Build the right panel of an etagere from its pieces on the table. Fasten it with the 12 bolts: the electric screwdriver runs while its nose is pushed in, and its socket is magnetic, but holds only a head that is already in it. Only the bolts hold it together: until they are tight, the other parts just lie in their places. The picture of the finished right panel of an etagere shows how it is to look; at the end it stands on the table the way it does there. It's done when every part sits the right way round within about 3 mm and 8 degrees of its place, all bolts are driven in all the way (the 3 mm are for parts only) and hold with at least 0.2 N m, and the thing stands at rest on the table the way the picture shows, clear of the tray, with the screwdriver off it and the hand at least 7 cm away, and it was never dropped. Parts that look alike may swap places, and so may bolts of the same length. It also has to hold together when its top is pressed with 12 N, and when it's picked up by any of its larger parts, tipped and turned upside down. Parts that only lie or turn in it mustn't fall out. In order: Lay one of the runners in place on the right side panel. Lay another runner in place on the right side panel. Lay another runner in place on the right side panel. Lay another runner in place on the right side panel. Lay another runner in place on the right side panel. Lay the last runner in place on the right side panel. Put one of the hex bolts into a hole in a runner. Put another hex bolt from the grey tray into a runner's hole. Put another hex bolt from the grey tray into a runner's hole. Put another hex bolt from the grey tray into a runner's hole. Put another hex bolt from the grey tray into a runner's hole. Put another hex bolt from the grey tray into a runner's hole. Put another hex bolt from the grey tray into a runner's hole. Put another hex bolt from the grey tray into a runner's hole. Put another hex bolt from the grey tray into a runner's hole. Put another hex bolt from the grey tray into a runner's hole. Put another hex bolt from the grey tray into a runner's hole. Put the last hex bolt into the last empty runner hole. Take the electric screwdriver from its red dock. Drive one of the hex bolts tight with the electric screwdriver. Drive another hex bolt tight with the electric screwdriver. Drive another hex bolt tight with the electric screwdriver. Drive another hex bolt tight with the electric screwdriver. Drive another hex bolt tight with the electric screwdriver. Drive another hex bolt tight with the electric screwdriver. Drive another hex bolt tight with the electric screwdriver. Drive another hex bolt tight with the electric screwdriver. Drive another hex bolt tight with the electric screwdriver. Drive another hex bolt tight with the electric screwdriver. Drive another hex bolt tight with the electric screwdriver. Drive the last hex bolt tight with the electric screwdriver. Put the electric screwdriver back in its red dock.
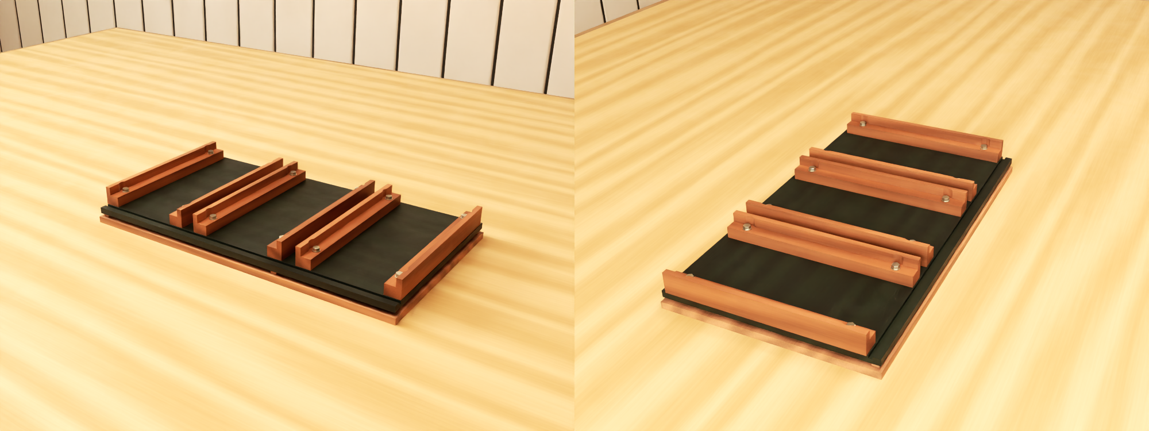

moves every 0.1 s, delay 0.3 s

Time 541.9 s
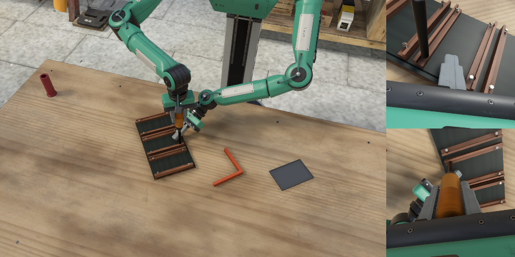C551 R486738455500600500402500478033e433683532 L479776462434551445436500577000e602713489

hold
hold
hold
hold
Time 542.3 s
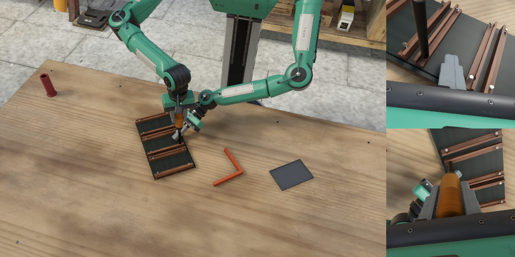C551 R486738455500600500402500478033e433683532 L479776462434551445436500577000e602713489

hold
R501504500
hold
R501504500
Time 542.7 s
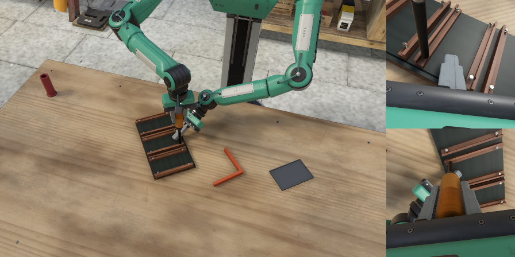C551 R486738455500600500402500478033e433683532 L479776462434551445436500577000e602713489

hold
R501505501
hold
hold
